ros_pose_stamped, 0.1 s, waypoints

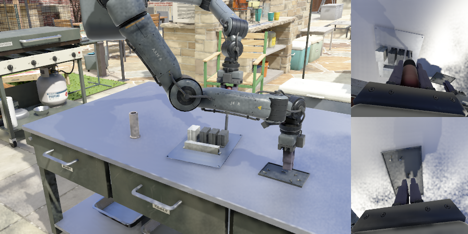R 564 -188 37, 4 -3 -100, 54 84 0, 10. L 396 102 176, -6 -13 -99, 91 -42 0, 34. Base. Camera 212 -1180 601, -2 93 -36, 100 1 -3
right_pose: {position: {x: 0.5637, y: -0.1876, z: 0.0372}, orientation: {x: 0.279, y: 0.960, z: -0.008, w: 0.022}}
right_gripper: {position: 0.0100}
left_pose: {position: {x: 0.3957, y: 0.1016, z: 0.1755}, orientation: {x: 0.841, y: 0.537, z: -0.061, w: 0.039}}
left_gripper: {position: 0.0341}
base: {forward: 0.0000, left: 0.0000, turn_left: 0.000}

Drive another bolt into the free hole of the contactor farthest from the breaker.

right_pose: {position: {x: 0.5639, y: -0.1876, z: 0.0383}, orientation: {x: 0.279, y: 0.960, z: -0.008, w: 0.022}}
left_pose: {position: {x: 0.3954, y: 0.1013, z: 0.1755}, orientation: {x: 0.841, y: 0.537, z: -0.058, w: 0.034}}
left_gripper: {position: 0.0101}
base: {forward: 0.0001, left: -0.0001, turn_left: 0.001}
